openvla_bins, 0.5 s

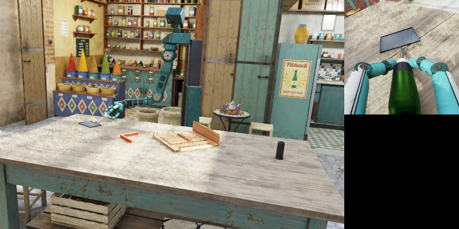R -494 0 2272, -63 54 -55, -35 44 83, 25, tips 0 -19 151, 19 11 151, -18 11 151. Base. Camera 605, 5 -97 -23

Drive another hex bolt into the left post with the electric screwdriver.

127 126 127 116 137 118 17 128 128 128 129 128 129 128 128 128 128 128 128
